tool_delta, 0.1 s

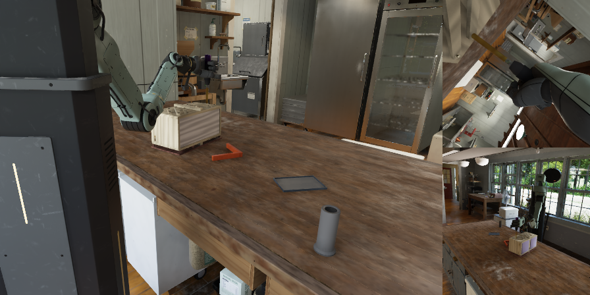R 14 108 1401, 99 7 12, -12 6 99, 0, tips 44 76 123, 27 50 77, 7 48 77, -14 45 71. Base. Camera 425, 1 32 95, 100 -2 0

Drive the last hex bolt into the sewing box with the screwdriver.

R507499503500499499500t499502499i501507494m500503498r501502498
